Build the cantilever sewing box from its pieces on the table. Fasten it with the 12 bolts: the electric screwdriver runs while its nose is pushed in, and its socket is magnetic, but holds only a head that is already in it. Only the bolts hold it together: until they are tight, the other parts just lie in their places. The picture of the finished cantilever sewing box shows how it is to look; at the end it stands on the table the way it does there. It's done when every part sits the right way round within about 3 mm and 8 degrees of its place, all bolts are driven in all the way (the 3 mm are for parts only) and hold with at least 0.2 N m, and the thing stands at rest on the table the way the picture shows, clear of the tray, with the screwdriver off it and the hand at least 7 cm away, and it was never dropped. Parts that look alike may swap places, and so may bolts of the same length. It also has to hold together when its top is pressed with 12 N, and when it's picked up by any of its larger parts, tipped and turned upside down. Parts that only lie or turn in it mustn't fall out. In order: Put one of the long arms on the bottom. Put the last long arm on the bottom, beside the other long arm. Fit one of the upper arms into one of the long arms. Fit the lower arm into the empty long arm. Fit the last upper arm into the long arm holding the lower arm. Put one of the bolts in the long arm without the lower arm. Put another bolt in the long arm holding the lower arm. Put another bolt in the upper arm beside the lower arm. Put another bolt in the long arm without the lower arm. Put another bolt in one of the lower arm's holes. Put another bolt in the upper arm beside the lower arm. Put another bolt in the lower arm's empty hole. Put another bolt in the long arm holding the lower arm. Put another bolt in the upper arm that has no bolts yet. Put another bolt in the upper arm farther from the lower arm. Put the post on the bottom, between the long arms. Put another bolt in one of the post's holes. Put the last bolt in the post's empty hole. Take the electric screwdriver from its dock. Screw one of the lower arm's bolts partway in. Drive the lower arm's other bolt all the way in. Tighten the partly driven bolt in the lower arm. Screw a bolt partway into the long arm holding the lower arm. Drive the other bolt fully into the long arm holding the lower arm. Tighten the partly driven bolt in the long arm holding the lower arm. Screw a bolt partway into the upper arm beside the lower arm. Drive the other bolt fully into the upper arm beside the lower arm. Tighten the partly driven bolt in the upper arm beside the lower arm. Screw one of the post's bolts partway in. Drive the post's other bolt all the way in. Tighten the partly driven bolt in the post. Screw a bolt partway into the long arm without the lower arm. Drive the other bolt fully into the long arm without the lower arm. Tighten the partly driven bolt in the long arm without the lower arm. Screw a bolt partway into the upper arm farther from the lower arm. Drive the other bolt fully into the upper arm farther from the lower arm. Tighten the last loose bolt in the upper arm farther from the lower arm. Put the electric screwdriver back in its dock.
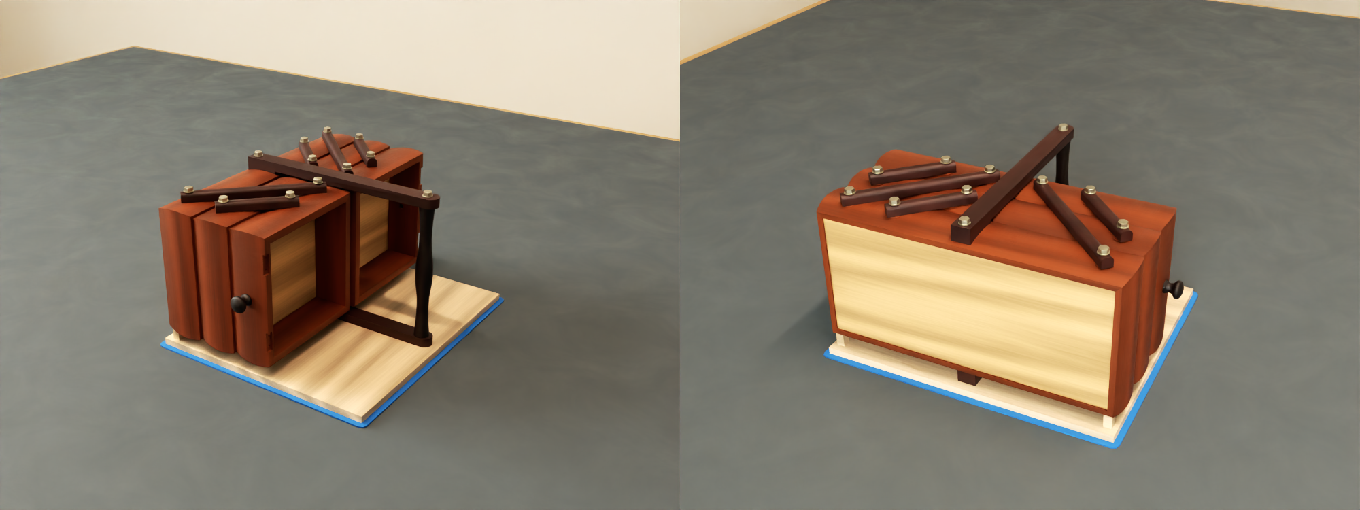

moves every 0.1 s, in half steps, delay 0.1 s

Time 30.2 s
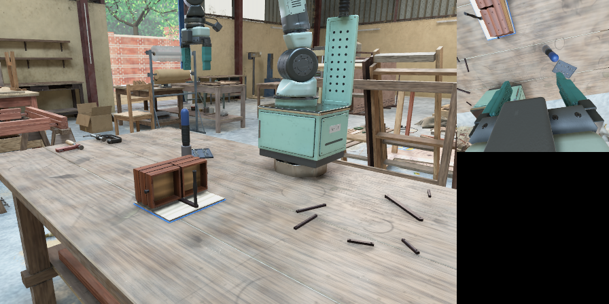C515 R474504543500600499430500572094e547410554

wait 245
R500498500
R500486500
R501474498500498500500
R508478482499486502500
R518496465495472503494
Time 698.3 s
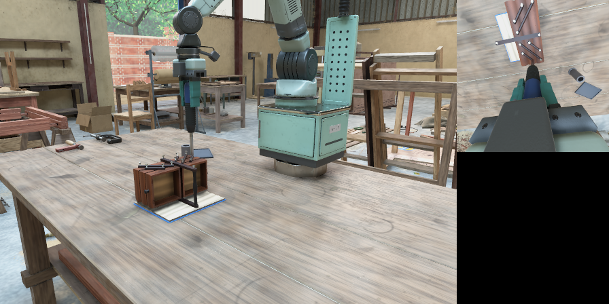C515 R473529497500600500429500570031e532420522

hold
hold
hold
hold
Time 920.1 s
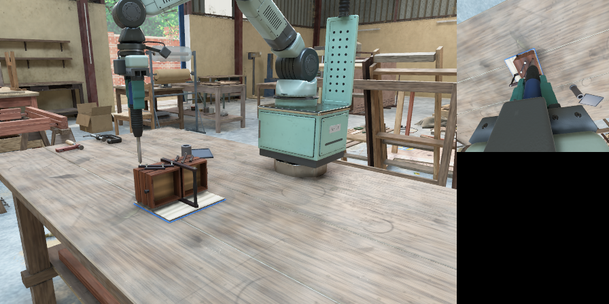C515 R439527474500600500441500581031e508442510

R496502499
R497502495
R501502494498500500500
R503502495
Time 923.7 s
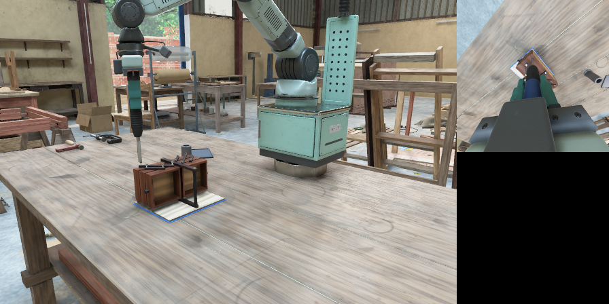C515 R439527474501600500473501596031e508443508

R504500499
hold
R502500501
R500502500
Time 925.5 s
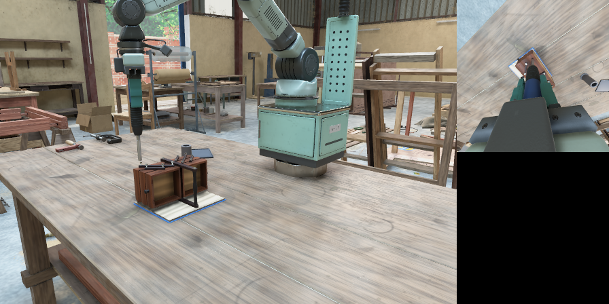C515 R439525474500600500463500593031e509442509

R485498508500492500500
R487498505
R492498502
R496498501
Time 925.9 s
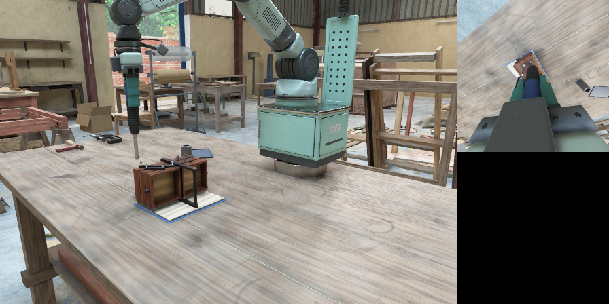C515 R436525475500600499457501590031e507443510

hold
hold
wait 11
R505498503
R513498503
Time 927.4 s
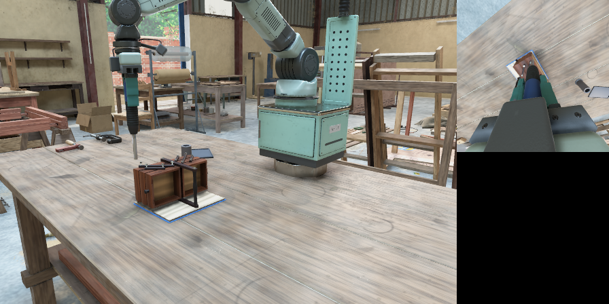C515 R436525475500600499457500590031e506443510

R517498504
R519498504
R517498502
R513500501
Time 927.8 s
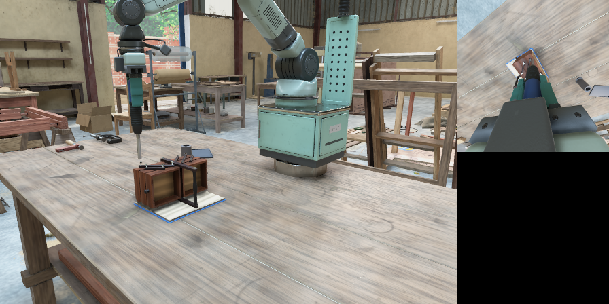C515 R439525476500600499457500590031e509441511

R507502502
R502506501
R500508500
R500508500
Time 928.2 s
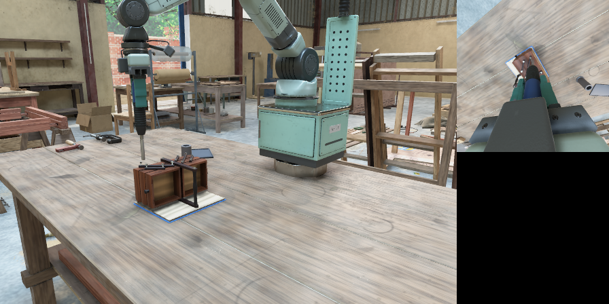C515 R441526477500600499457500590031e510440511

R500504500
R499502496
R497500495
R497498495
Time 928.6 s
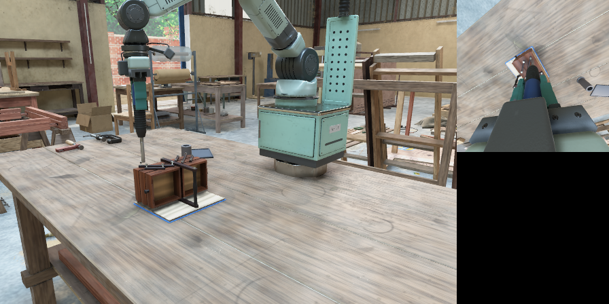C515 R441528476500600499457500590031e509440510

hold
hold
R500496500
R500492502
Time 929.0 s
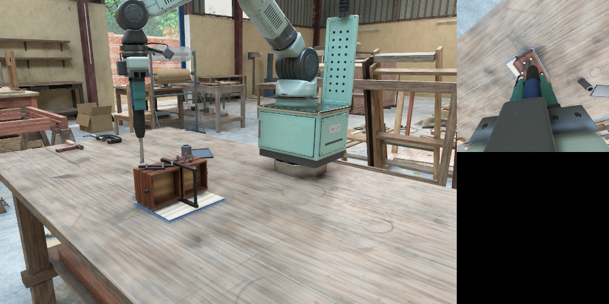C515 R440528476500600499457500590031e509441510

R500488502
R500486502
R496488501
R487492499
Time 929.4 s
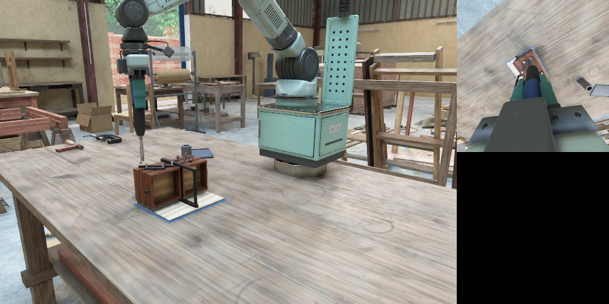C515 R440526476500600499457500590031e509440510

R483496498
R483498496
R487498497
R489498498
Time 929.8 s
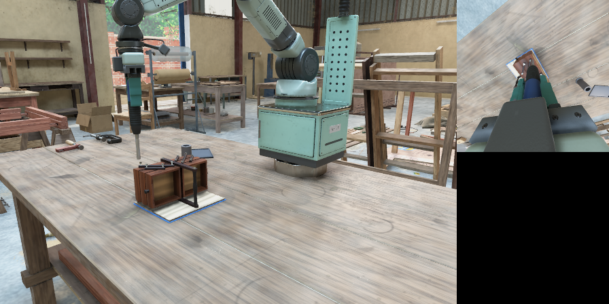C515 R437525476500600499457500590031e507442510

R494498499
hold
R498498500
hold
R500498500
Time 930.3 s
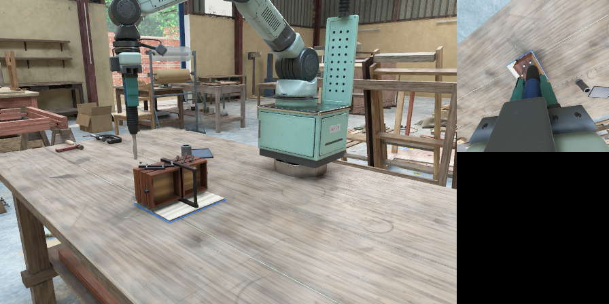C515 R436525475500600499457501590031e506443510

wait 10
R502498500
R505498497
R507500496
R509500496
R509500496
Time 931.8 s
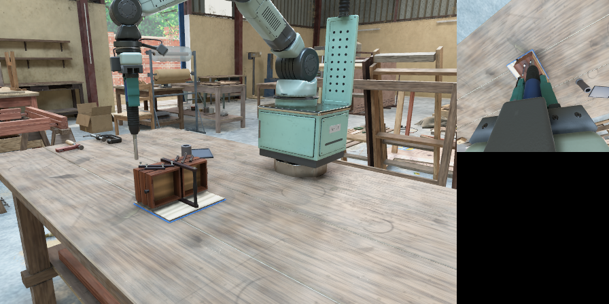C515 R437525475500600499457500590031e507443510

R509500496
R507500496
R507500496
R506500499
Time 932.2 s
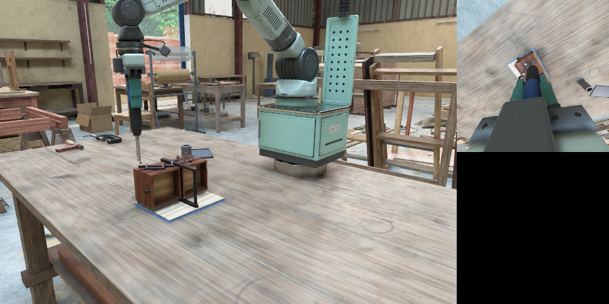C515 R439526474500600499457500590031e508442509

hold
R500500500
hold
R500502500
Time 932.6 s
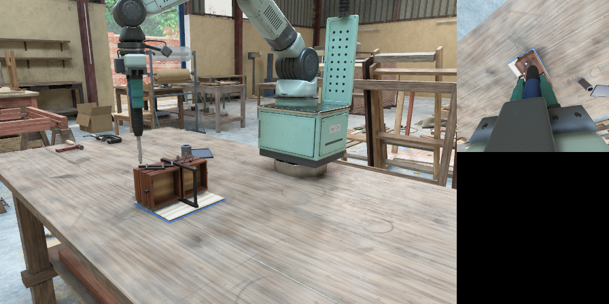C515 R439526474500600499457500590031e508442509

hold
R500502500
hold
R500498500
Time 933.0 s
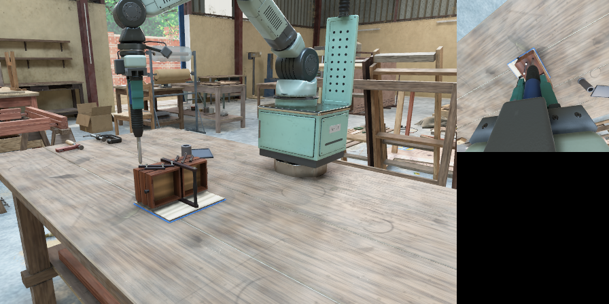C515 R439527474500600499457501590031e508442509

hold
hold
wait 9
R500500500
hold
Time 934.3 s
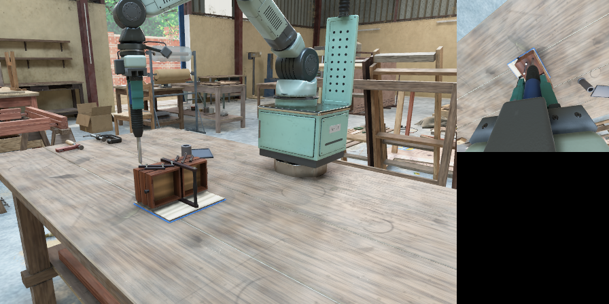C515 R439527474500600499457500590031e508442509

hold
hold
R500500500
hold
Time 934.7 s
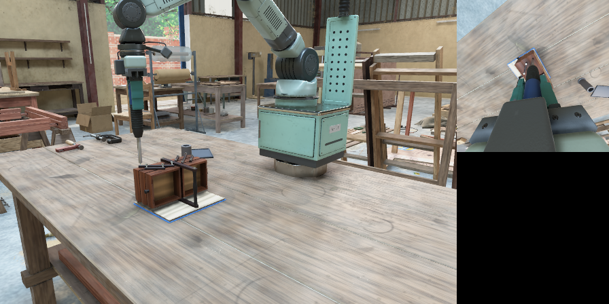C515 R439527474500600499457500590031e508442509

R500498500
hold
hold
hold
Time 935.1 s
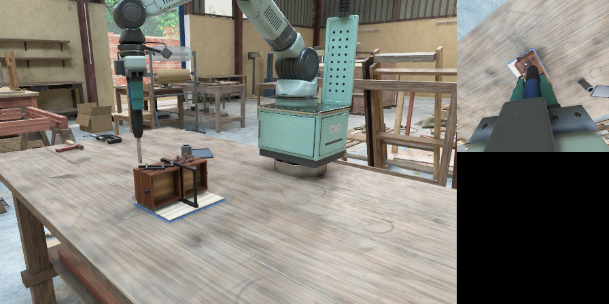C515 R439527474500600500457500590031e508442509

hold
hold
hold
R498498500
R498500500
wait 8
R500500502
hold
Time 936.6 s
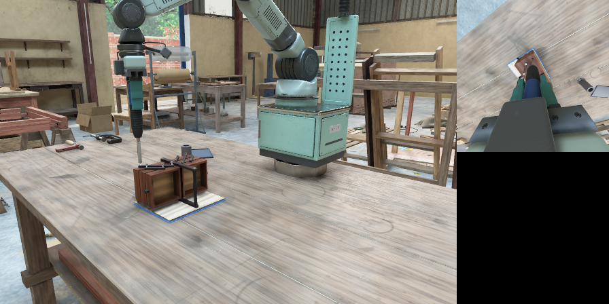C515 R439527474500600499457501590031e508442509

R498500500
hold
R498500499
R499500496
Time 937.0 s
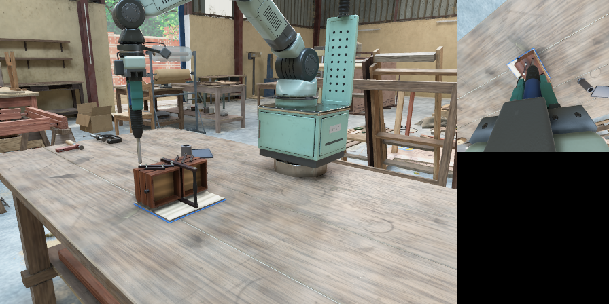C515 R439527474500600499457501590031e508442509

hold
R501500498
R504500499
R504500501
